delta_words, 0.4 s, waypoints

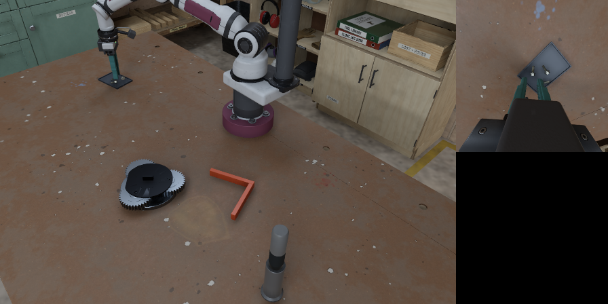R -420 713 1294, 0 100 0, -5 0 100, 21. Camera 758, 0 65 76, 100 0 0

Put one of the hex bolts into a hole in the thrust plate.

R left 1 down 26 cw 3 close 5
